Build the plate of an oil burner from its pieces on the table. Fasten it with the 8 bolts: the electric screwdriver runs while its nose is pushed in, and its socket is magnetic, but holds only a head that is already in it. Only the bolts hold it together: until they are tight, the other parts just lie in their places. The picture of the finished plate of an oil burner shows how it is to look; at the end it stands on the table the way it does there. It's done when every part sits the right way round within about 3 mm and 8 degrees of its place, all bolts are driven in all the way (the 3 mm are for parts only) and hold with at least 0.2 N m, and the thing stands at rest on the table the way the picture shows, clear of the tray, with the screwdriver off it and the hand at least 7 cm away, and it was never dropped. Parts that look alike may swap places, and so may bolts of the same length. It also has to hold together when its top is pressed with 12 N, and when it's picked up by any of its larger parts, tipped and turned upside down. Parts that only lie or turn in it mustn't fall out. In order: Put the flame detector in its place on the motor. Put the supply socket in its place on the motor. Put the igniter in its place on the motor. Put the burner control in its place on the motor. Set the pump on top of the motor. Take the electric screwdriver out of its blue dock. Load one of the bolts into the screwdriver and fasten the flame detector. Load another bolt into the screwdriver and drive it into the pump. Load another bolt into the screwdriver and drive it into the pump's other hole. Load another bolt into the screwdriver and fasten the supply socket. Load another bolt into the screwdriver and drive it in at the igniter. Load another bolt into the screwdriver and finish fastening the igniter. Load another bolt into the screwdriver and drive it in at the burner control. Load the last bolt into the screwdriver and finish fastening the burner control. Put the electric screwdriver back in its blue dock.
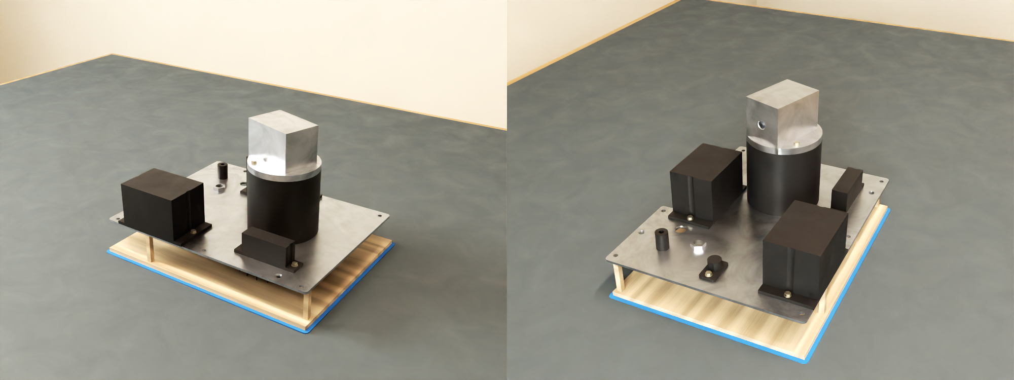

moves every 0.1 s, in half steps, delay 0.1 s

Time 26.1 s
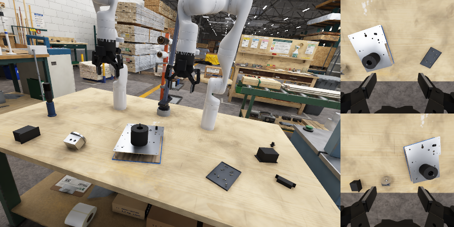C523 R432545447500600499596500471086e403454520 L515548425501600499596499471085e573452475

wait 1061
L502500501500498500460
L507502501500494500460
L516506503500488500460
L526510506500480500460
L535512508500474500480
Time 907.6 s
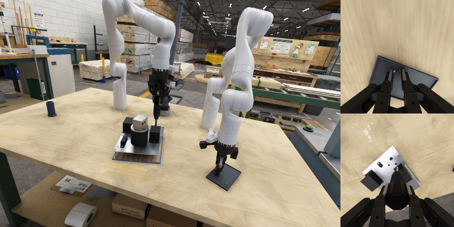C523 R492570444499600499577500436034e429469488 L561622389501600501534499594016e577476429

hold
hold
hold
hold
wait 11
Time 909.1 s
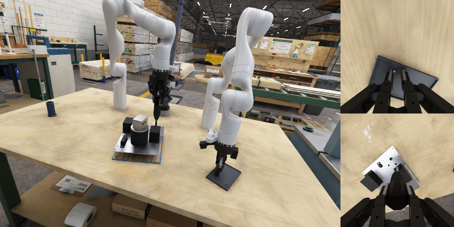C523 R492570444498600499577500436034e429469488 L561622389501600501534499594016e577476429

hold
hold
hold
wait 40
R500500500
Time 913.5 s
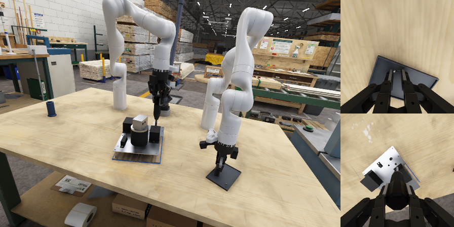C523 R492570444498600499577500436034e429469488 L561622389501600501534499594016e577476429

R500504500 L500498500
R500508500 L501494498
R497512500 L504488495
R497512500 L506488492
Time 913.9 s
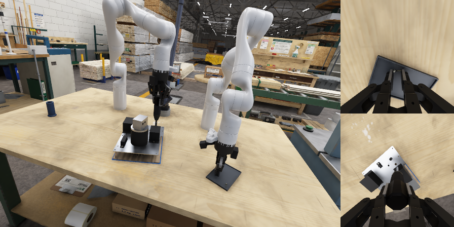C523 R492571444498600499577500436034e429469488 L561622389501600501534499594016e577476430

R497514500 L507494488
R499514502 L508500486
L508508491
L505512494
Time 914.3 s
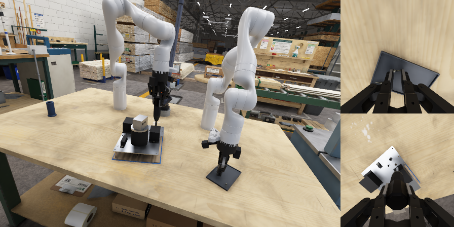C523 R492572444499600498577500436034e429469488 L563620386501600501534499594016e579476429

L501512498
L501506498
R497512500
L500502500500500500514
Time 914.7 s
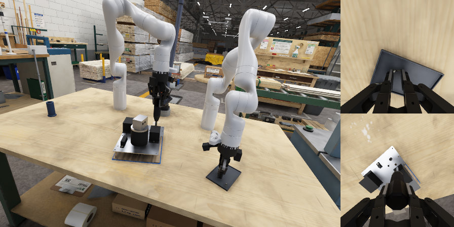C523 R492572445498600498577500436034e429469488 L563622386501600501534499594016e579477428

L500502500500500500505
hold
hold
hold
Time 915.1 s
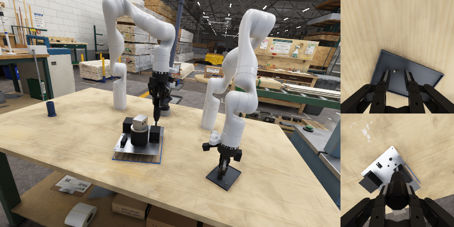C523 R492572444499600498577500436034e429469488 L563622386501600501534499594022e579477428

hold
hold
hold
L500500500
